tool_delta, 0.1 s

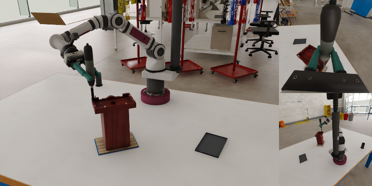R -180 334 903, 66 41 -63, -69 0 -73, 32. Camera 649, -1 41 91, 100 2 0

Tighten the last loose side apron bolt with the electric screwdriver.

R495500502500500500468
